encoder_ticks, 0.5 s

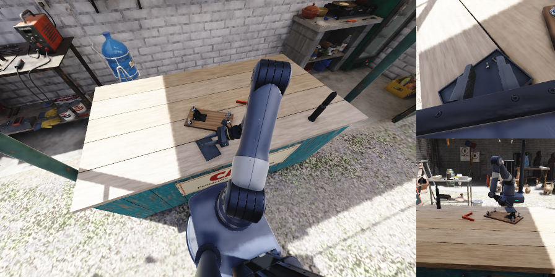R joints 32 56 106 68 68 19, 429 -2 807, 26 85 -45, 96 -30 0, 36. Torso joints 455. Base. Camera 9 130 1469, 54 -18 -82, -31 -95 0
2409,2688,3248,2816,2827,2264,36,455,0,0,2048

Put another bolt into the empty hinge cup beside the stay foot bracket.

2376,2715,3241,2839,2815,2249,13,455,0,0,2048
